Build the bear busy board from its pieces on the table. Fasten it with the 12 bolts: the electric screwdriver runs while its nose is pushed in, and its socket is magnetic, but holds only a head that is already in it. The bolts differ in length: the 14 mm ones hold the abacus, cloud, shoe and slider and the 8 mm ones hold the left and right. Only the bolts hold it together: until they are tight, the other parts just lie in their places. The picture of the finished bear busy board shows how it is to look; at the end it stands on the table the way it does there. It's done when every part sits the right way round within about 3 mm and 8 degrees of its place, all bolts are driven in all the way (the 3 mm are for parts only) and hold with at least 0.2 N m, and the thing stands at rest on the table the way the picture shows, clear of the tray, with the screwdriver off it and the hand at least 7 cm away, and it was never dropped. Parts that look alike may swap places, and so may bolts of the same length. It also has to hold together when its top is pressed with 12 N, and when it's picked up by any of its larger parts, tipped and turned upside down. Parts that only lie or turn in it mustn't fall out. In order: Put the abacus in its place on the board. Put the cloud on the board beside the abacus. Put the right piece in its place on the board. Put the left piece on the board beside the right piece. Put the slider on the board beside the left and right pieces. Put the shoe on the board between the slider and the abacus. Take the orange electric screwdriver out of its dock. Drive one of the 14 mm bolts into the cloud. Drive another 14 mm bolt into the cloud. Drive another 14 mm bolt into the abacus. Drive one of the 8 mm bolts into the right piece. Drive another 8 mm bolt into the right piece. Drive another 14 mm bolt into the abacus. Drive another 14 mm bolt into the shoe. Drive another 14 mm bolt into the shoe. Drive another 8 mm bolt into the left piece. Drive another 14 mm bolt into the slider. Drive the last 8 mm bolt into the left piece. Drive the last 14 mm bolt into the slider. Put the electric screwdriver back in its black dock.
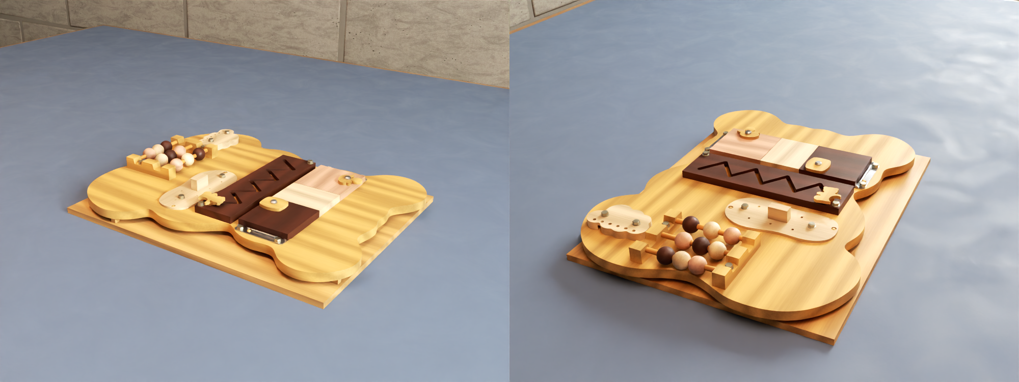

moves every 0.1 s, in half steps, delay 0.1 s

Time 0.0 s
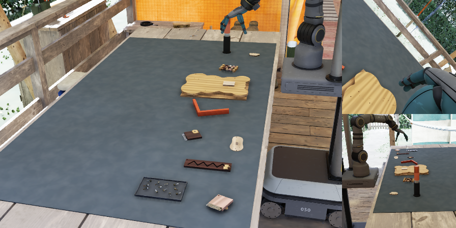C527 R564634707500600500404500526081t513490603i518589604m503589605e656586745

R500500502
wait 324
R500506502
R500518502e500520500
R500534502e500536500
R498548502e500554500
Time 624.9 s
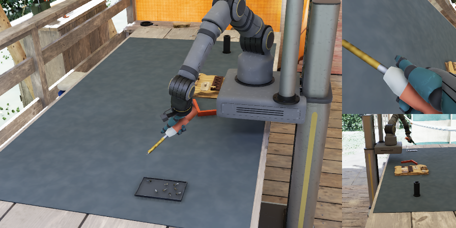C527 R504673556528595485465525590000t557579565i517526569m504521557e543576589

R525440604490516459500
R522446605490514459500
R522450607492512459500
R522452609494512460500
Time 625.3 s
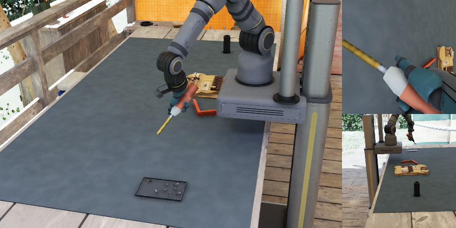C527 R510662574548584474482538591000t557579565i517526569m504521557e543566603

R522454609496510462500
R522458609496508462500
R524462607498506463500
R524466607499506465500
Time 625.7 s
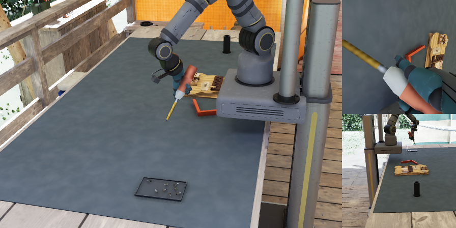C527 R514654592564569468498544590000t557579565i517526569m504521557e543562613

R524470605503506468500
R526474606505504468500
R529478602506502471500
R532482601506502471500
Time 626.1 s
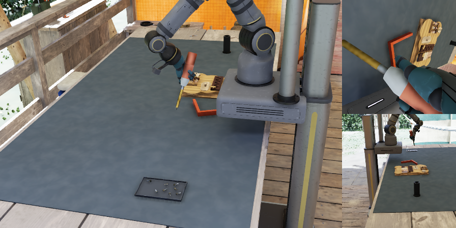C527 R519648611576555465511543590000t557579565i517526569m504521557e543561619

R534486599508502473500
R538490598509502475500
R541492595510502480500
R543496593512502482500
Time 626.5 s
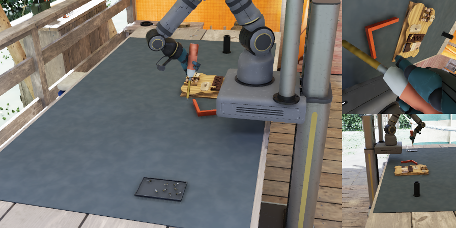C527 R525646628583543465519537591000t557579565i517526569m504521557e541561623

R546498592512502484500
R550502592511502486500
R554504589513502488500
R559506588512502490500
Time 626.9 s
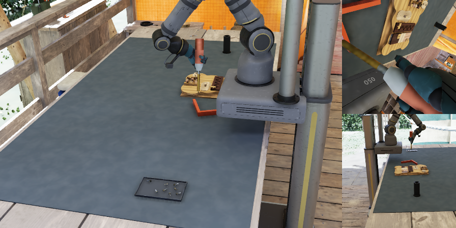C527 R534645645587536466525529593000t558579565i517526569m504521557e540561626

R562510585512504492500
R564514585513504495500
R564518585513504495500
R566522584513506497500
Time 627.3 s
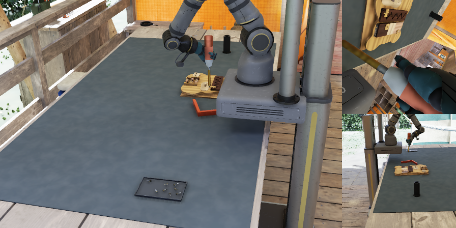C527 R545647660588534466529520593000t558579565i517526569m504521557e540562630

R568530582511506498500
R569538580510506500500
R569542578510506502500
R566544575510506502500
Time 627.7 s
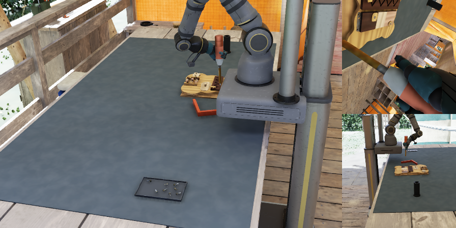C527 R557653674587534464534514593000t558579565i517526569m504521557e536565635

R564544573509506504500
R554544563509506504500
R539546545
R523542527
